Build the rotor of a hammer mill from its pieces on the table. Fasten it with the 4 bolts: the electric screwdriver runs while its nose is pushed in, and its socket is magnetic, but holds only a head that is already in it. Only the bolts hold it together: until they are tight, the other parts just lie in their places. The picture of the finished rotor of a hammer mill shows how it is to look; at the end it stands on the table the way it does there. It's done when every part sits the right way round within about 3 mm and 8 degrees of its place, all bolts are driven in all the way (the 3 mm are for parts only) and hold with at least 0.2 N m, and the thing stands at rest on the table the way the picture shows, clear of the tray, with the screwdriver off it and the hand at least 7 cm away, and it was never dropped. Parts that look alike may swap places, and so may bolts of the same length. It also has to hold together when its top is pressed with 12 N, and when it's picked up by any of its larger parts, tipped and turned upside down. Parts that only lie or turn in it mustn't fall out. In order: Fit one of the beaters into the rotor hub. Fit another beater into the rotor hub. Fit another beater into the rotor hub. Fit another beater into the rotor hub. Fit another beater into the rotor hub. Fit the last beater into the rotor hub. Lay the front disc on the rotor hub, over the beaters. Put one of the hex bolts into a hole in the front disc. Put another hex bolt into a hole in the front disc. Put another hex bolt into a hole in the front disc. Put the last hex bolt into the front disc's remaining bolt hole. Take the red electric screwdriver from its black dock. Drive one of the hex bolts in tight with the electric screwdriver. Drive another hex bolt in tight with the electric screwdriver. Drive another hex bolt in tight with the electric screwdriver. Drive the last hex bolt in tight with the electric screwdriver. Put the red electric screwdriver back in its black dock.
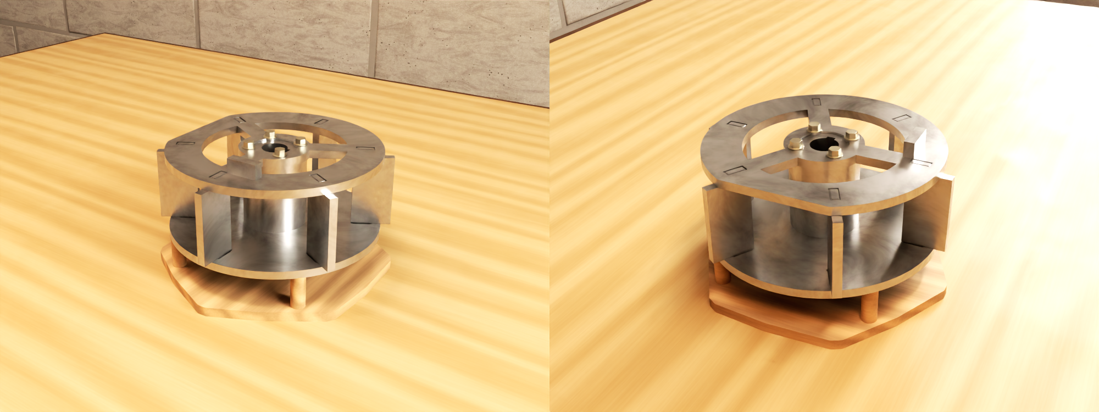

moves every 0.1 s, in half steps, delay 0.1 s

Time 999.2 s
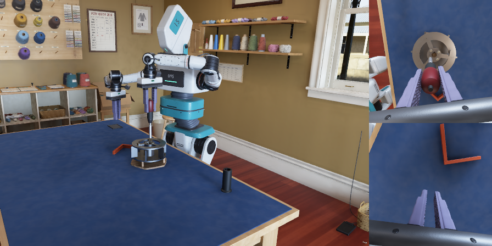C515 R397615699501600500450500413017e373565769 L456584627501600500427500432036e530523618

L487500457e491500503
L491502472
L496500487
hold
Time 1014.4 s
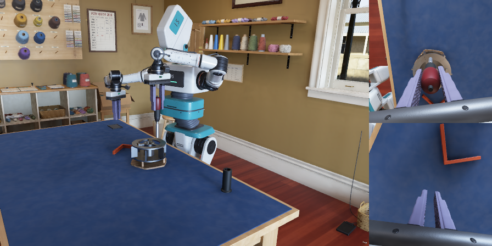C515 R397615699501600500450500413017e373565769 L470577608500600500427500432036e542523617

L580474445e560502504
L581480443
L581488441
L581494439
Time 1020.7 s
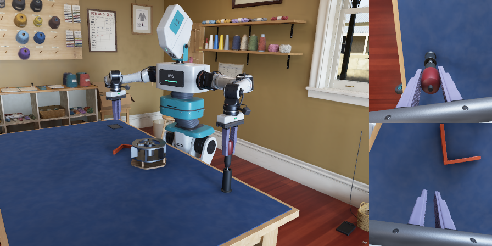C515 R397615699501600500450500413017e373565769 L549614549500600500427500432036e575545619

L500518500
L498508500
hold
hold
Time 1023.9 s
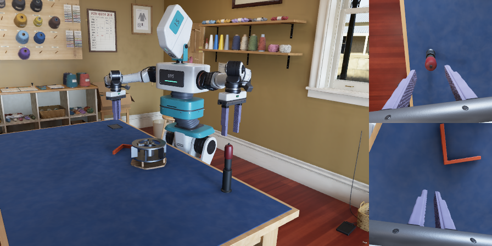C515 R397615699501600500450500413017e373565769 L549589549500600500427500432066e571537619

hold
hold
hold
hold
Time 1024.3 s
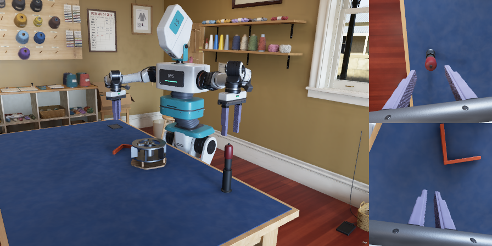C515 R397615699501600500450500413017e373565769 L549589549500600500427500432066e571537619

done
